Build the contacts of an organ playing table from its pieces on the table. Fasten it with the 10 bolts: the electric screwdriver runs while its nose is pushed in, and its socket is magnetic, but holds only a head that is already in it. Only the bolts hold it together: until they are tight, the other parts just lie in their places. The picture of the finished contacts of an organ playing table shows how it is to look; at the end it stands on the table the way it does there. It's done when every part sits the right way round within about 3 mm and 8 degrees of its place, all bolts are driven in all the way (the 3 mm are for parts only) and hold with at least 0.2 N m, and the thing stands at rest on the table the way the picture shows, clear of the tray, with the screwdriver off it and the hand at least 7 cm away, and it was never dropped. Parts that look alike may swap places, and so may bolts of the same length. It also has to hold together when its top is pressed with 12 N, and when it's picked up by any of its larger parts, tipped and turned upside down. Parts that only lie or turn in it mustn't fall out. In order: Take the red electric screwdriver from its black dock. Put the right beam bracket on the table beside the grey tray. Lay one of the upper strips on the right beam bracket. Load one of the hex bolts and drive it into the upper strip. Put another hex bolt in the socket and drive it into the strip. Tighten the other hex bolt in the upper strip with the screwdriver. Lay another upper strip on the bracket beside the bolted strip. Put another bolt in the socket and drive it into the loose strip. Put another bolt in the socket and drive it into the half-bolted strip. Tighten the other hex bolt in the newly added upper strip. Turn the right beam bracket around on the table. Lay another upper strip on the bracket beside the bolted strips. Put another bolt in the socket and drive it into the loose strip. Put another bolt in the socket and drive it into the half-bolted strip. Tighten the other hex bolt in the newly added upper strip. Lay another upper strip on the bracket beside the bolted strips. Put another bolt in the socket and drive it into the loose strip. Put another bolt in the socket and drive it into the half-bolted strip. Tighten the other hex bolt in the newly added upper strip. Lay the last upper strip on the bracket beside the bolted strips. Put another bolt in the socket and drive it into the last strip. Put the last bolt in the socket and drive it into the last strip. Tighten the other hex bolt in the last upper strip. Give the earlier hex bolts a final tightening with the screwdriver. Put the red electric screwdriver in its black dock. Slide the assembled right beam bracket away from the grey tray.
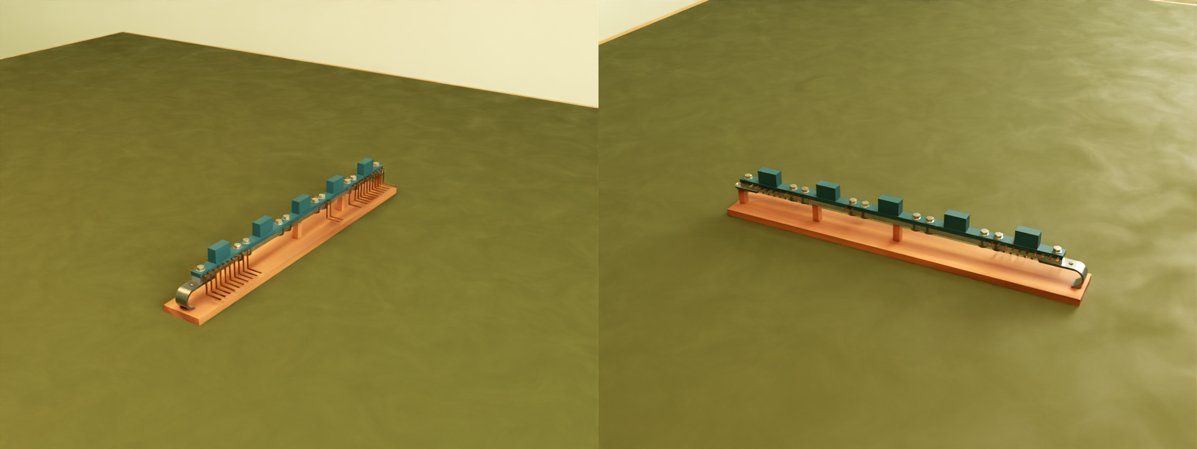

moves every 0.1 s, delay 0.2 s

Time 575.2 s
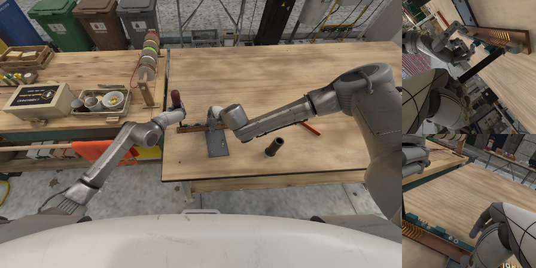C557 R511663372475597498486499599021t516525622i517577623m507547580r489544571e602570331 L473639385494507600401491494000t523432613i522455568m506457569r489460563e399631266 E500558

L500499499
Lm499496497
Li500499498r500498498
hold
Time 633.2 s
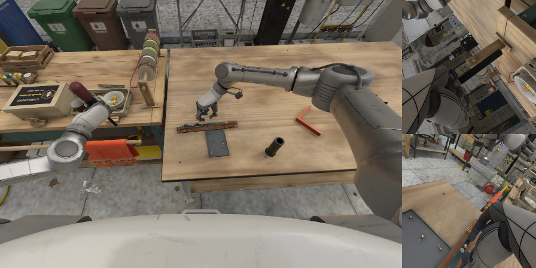C557 R508653372502600492410498457011t517532622i518570624m507547580r489544571e591572335 L399610360441506581419499441000t523432613i522455568m506456569r490459563e348566257 E500558

R498499498502466501500 L484502494497493503500
R499499498501466501500 L493501497
R499500497501466501500 Lm500495496
R499499497501466502500 L501498499500499499500
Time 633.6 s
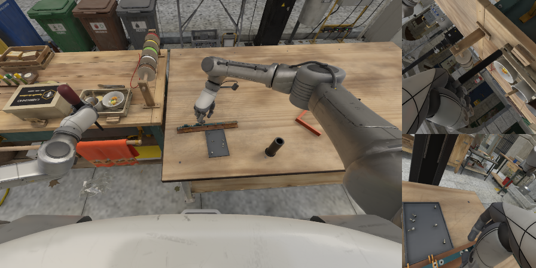C557 R507653371503600497442499419011t517532622i518570624m507547580r489544571e577573338 L388613356432506573427491432000t523432613i522455568m506456569r490459563e347561254 E500558

R499499498501467502500e466497503
R500500498501468501500
R500500498501472501500 Li500500498
R500500498500479501500
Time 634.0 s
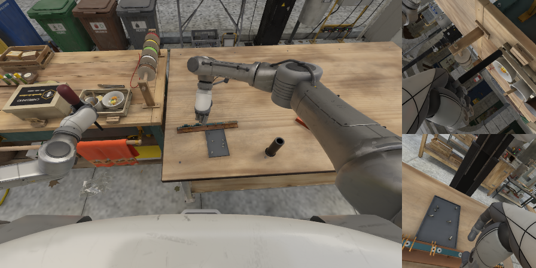C557 R506653371500600499488499401011t517532622i518570624m507547580r489544571e564573339 L388612356431507572428491431000t523432613i522455568m506456569r490459563e347561254 E500558

R500499498500487500500
hold
Lr499497497
R501499499500499500500
